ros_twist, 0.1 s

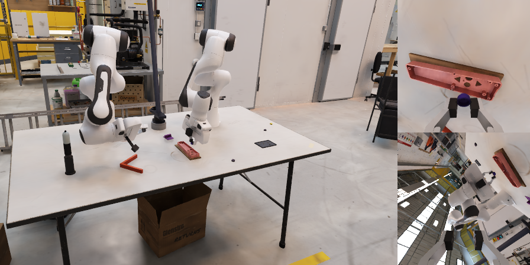R 505 -269 215, 0 100 0, -71 0 -71, 28. L 446 28 77, -14 -10 -98, 97 16 -16, 18. Camera 1811 -701 746, -81 45 -37, 47 88 5

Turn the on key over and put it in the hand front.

right_twist: {linear: {x: 0.000, y: -0.001, z: 0.000}, angular: {x: 0.00, y: 0.00, z: 0.00}}
right_gripper: {position: 0.028}
left_twist: {linear: {x: -0.009, y: -0.005, z: -0.059}, angular: {x: 0.23, y: -0.04, z: -0.41}}
left_gripper: {position: 0.000}
